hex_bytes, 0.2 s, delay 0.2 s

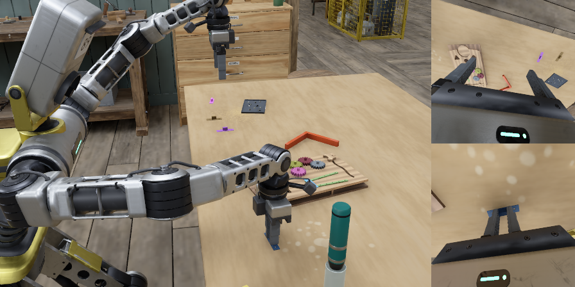R 109 676 874, 0 100 0, 24 0 -97, 17. L -2 379 1289, 1 100 0, -10 0 99, 110. Base. Camera 691, -2 43 90, 100 4 0

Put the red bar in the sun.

7FE7F46C3800800800E35800800800800800800000800800800
